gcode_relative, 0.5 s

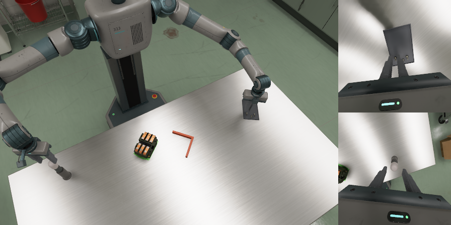R 488 -599 245, -1 1 -100, -50 -87 0, 56. L 638 515 40, 2 -2 -100, 61 79 -1, 17. Base. Camera 1089 -296 1293, -46 25 -85, 48 88 0

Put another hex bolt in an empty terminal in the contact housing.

T2 G91 G1 X0.1 Y-0.3 Z-1.2 A0.3 B-0.2 C-0.3 S16.6
